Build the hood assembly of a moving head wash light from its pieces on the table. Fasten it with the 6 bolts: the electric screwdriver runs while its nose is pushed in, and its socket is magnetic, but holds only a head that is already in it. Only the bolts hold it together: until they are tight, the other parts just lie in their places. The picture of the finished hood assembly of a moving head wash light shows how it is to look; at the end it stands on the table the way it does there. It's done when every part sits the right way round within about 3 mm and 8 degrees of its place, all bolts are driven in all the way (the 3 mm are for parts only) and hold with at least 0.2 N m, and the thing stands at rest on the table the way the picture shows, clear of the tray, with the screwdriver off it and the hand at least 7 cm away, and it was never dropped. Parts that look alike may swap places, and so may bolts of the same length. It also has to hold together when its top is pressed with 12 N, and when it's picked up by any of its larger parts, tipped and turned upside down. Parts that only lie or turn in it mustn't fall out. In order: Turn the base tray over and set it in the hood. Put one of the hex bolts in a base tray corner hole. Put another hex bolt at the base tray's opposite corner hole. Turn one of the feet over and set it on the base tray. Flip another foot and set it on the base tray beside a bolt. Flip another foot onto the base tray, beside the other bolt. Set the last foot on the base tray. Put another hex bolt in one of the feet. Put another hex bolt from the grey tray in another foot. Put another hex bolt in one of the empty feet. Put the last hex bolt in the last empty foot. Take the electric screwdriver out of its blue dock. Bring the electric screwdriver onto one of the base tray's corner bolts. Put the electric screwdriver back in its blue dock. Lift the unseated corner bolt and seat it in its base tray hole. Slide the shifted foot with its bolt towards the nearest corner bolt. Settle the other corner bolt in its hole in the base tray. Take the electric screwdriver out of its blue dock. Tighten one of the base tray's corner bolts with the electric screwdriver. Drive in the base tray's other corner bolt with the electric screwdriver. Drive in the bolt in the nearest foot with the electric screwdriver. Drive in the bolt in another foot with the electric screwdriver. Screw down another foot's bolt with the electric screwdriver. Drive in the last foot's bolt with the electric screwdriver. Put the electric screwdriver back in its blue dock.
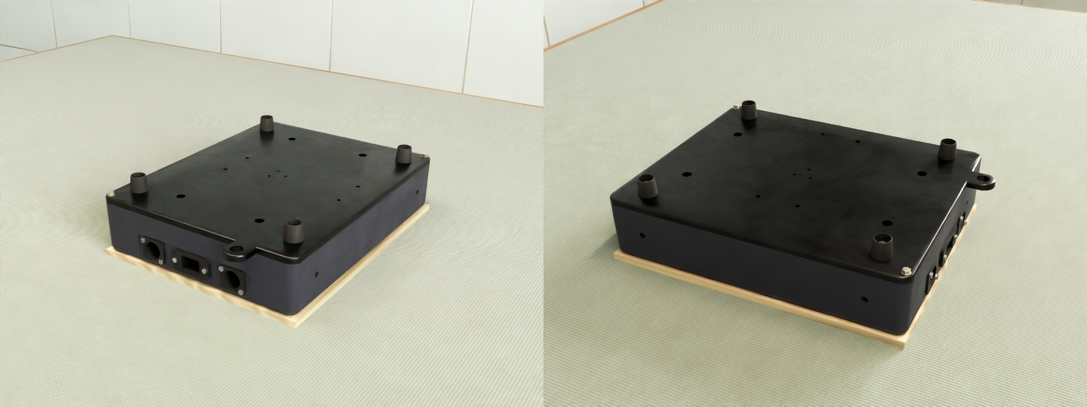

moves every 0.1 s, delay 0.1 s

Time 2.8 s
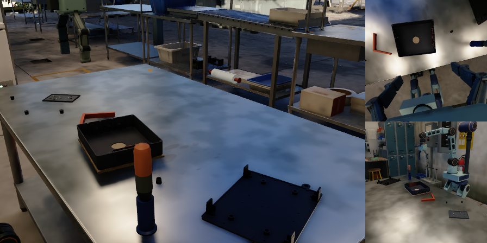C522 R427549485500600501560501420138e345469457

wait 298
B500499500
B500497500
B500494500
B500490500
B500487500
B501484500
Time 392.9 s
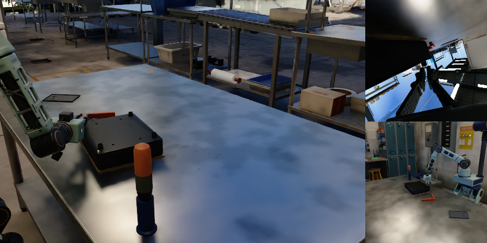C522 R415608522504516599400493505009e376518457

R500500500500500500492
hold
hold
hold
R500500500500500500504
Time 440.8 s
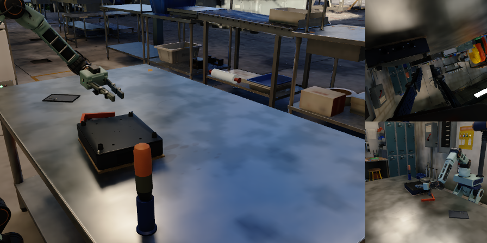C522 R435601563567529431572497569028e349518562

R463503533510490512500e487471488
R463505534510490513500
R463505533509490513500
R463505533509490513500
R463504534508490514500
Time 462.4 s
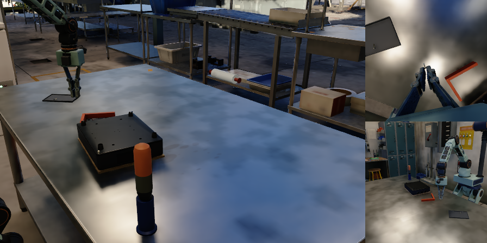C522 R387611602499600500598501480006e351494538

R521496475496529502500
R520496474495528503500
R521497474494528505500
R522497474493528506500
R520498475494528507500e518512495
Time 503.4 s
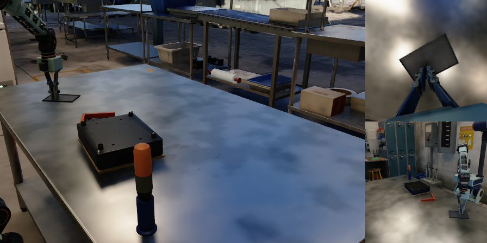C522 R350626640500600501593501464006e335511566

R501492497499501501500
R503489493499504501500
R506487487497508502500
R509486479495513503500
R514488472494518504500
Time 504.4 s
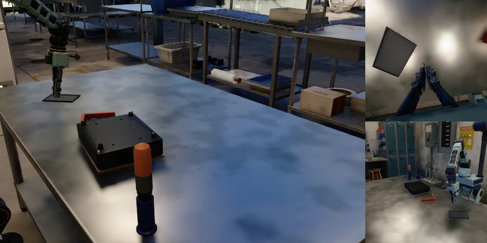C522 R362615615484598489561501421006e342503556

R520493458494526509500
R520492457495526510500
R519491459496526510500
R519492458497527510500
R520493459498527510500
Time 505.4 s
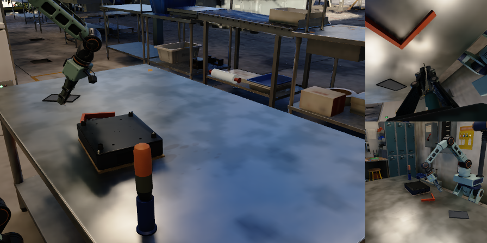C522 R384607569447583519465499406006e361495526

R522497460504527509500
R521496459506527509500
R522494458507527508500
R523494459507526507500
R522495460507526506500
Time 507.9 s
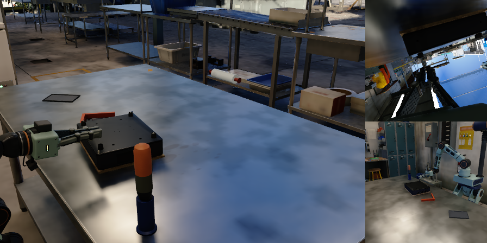C522 R436602477576516563437494577006e365508451

hold
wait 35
R500502500
R500504500
R500505501
R501506501
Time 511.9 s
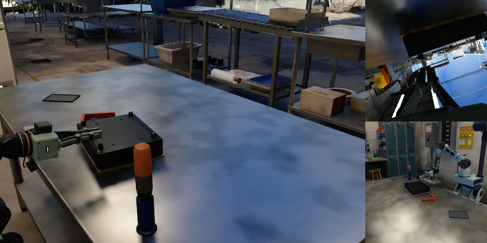C522 R436603478576516564436494577006e366509450

R501506501500499501500
R501506500
R501506500
R500505500
R500504500
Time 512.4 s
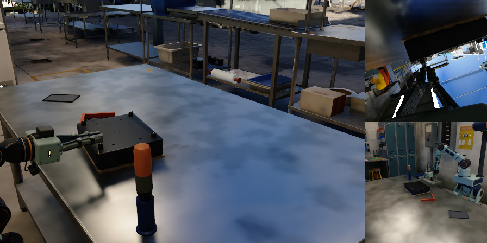C522 R436606478575516564436494576006e367511450

R500503499
hold
R500501500
R500502500
hold
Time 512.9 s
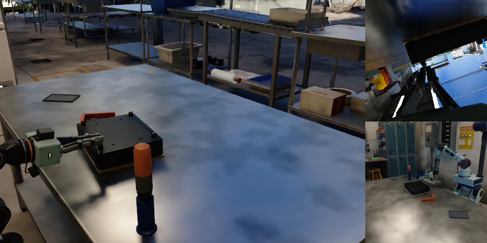C522 R436607478575516564436494576006e368513449

R500502500
R500502499
R500500500
hold
hold
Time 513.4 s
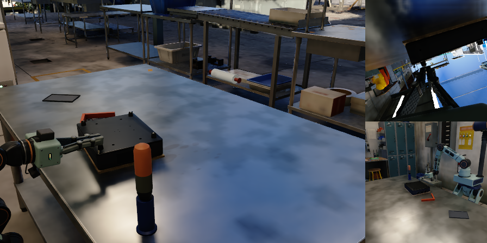C522 R436608478575516564436494576006e368513449

hold
hold
hold
hold
hold
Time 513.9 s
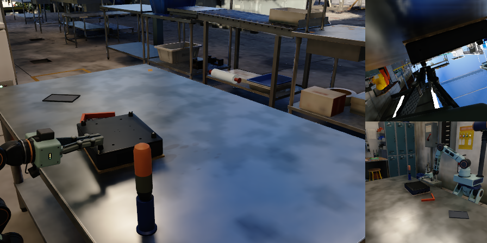C522 R436608478575516564436494576006e368513449

hold
R500501499
R500502499
R501502498
hold
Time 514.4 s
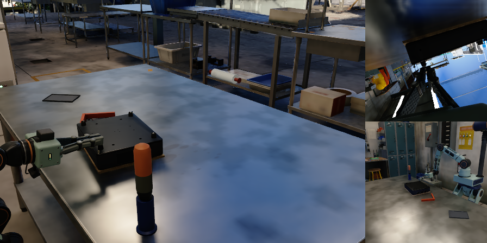C522 R436608478575516564436494576006e368513449

R502502499
R502502500
R501502501
R501501502
R500501502
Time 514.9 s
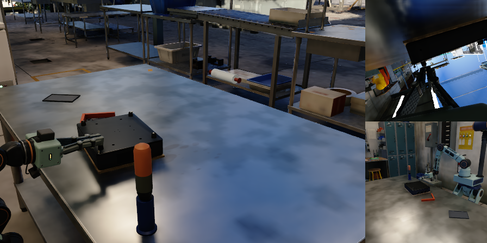C522 R437608477575516564436494576006e368513449

hold
R499501502
R499501501
R499501500
R499501499
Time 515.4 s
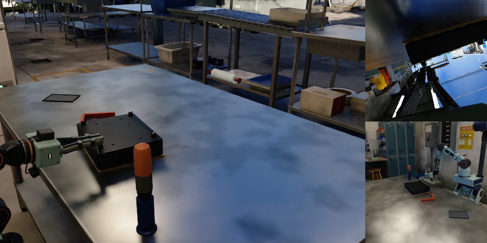C522 R436608478575516564436494577006e368513449

R499501498
R500501498
R501501498
R502500499
hold
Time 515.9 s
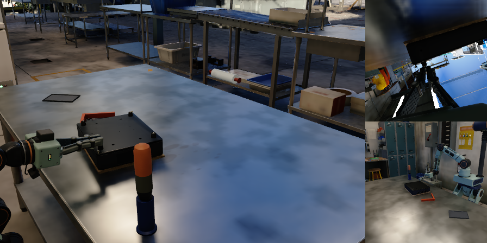C522 R436608477575516564436493576006e368513449

R502500500
R501500501
R501500502
R500500502
hold
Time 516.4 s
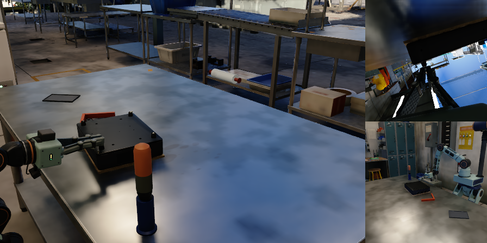C522 R437608478575516564436494576006e368513449

R499500500
R498500499
hold
hold
hold
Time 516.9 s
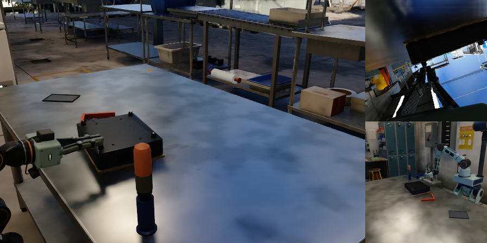C522 R436608477575516564436494576006e368513449

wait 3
R501501500
R501501499
hold
R500500499500500500505
R500500500
R500500500500500500515
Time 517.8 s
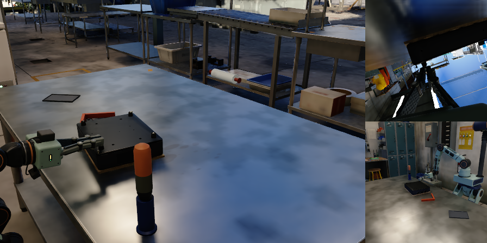C522 R437608477575516564436494576006e368514449

hold
R500500500500500500492
hold
hold
hold
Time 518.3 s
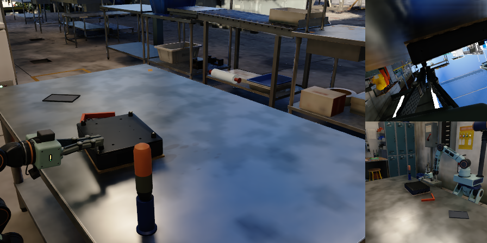C522 R437608477575516564436494576004e368514449

R500500500500500500504
hold
R500500500500500500506
hold
hold
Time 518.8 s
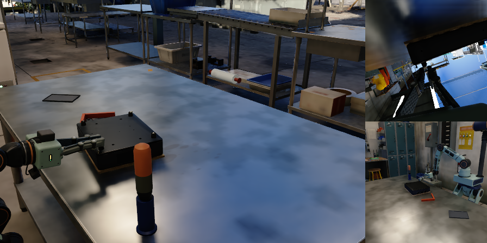C522 R437608477575516564436494576011e368514449

R500499500
R500497500
R499495499
R498494498500500500516
R496491495
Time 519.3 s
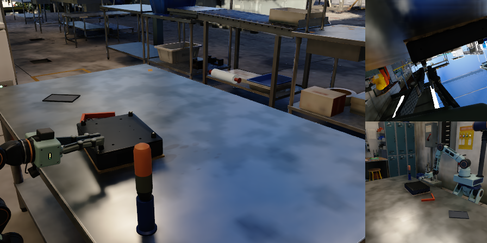C522 R436607477575516564436494576012e368513449

R495489493
R494489492
R494490492
R495493493
R496495495
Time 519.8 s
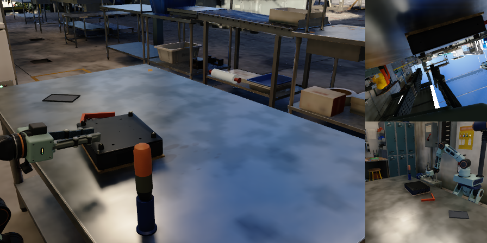C522 R434601473575516564436494577028e364508449

hold
hold
R500500500
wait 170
R500496500
R500491501
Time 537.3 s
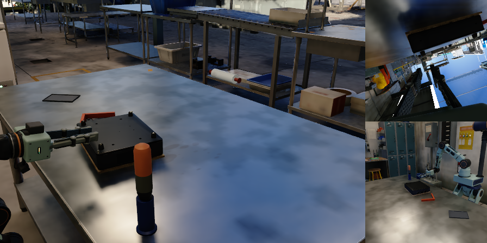C522 R433601472575516564436494576028e363507449

R500483501
R500477500
R499469499
R499464498
R500466499
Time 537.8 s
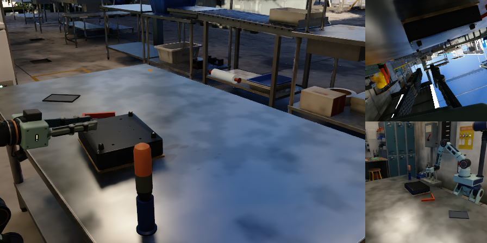C522 R433592472575517564436494577028e358499453

R501472500
R501480500
R501487500
R501493500
hold
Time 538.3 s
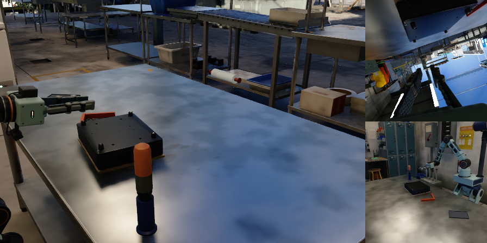C522 R433577472575517564436494577028e351490458

hold
hold
hold
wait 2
B500497500
B500492500
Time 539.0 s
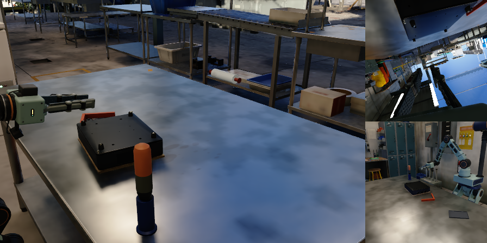C522 R433576472575516564436494576028e351490459

B500487500
B500482500
B500478500
B500474500
B500471500
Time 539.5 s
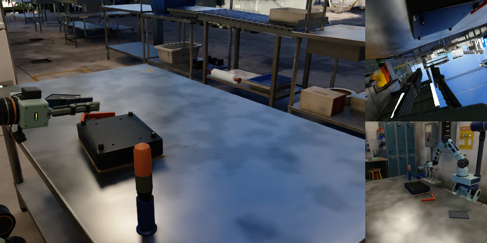C522 R439576464575516564436494576028e356490452

B500468500
B500466500
B500465499
B500463499
B501464500
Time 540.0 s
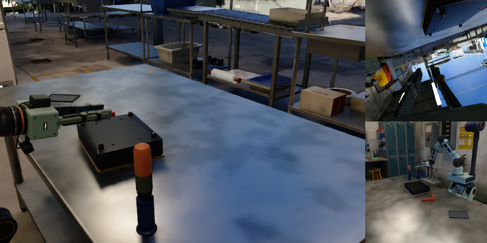C522 R449576450575516564436494577028e366490438

B501464500
B500465500
B500467500
B500469500
B500472500
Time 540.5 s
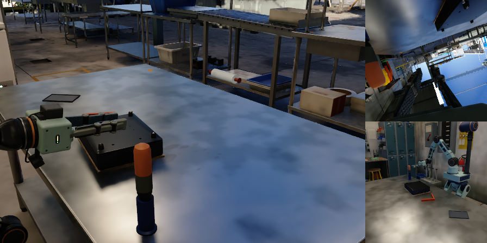C522 R461576434575516564436494577028e378490422

B500475500
B500479500
B500483500
B500488500
B500494500
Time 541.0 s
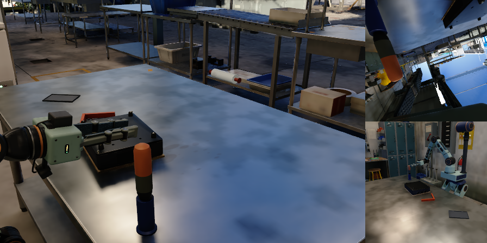C522 R468576425575516564436494576028e386490412

hold
hold
hold
hold
hold
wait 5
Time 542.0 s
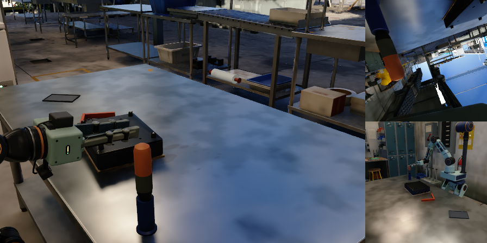C522 R468576424575516564436494577028e386490411

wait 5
R500498500500500500532
R501494498500501500500
R503487497500502500500
R505479495500503501500
R507473493498505502500
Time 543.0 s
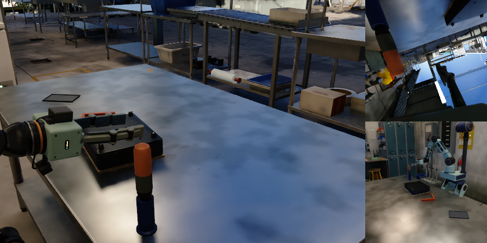C522 R469572423576517563438493578059e385488412

R508471490496506505500
R508474490494506509500
R508480490491506513500
R507487491488505517500
R506491492486505521500
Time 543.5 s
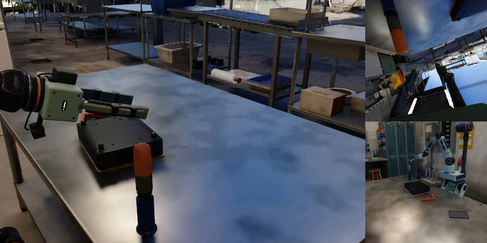C522 R473559418578536551447494585060e373477424

R505495492486505523500
R505499493486504523500
R506501493486504524500
R505502493486504525500
R504505493487504525500
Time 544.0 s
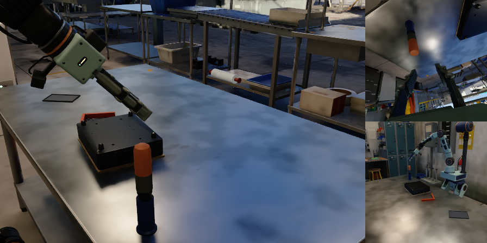C522 R477557414556577531456496590060e368473435

R504508492487504525500
R504511493487504525500
R503514494487503524500
R503517495489501522500
R502517496492500518500
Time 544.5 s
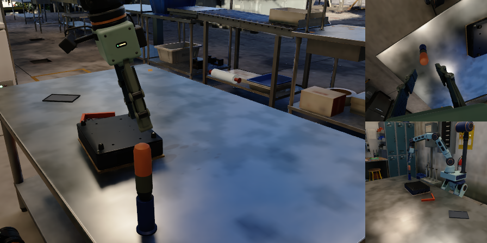C522 R479562410516598506462501593060e386481439

R501516497494500513500
R500512498496500507500
R500508499498500504500
hold
hold
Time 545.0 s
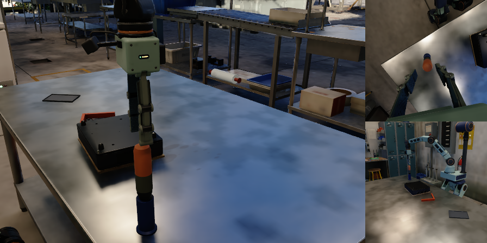C522 R480568408499600497462502593060e399490441

hold
hold
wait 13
R500502501
R500505502
R500509503
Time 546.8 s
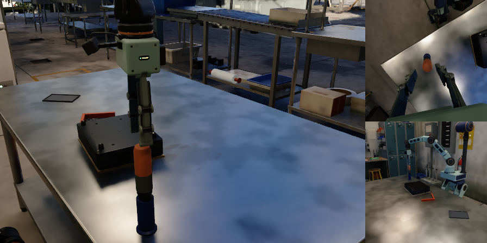C522 R480569409499600498462502593060e399490441

R501515503
R501521503
R501526502
R501526501
R500526501
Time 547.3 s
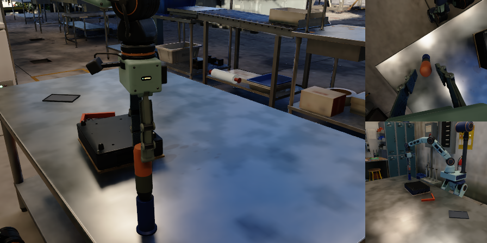C522 R480578410499600498462502593060e401492442

R499522500
R500516500
R500511499
R500507500
R500504500
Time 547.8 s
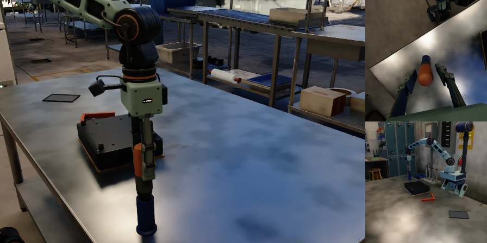C522 R480589410499600498462502592060e403494442

hold
hold
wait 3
R500500500500500500460
R500500500500500500460
R500500500500500500460
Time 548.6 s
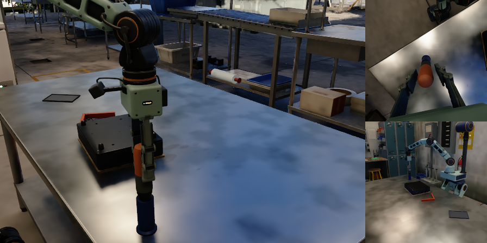C522 R480589410499600498462502592056e403494442

R500500500500500500460
hold
hold
hold
R499498500
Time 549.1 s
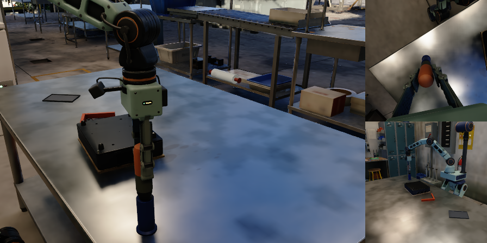C522 R480589410499600497462502592037e403494442

R499496500
R499489500
R499482500
R499475499
R500470499
